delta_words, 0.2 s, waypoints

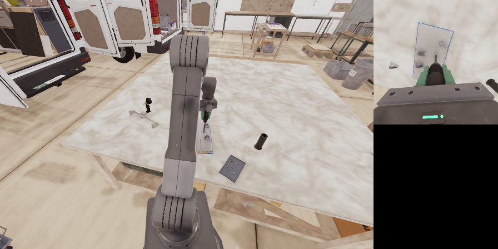R 118 574 684, 0 100 0, 96 0 26, 32. Base. Camera 736, 0 68 73, 100 0 0

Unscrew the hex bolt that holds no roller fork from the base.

R down 1 near 1 tipaway 0 close 32 B500500500
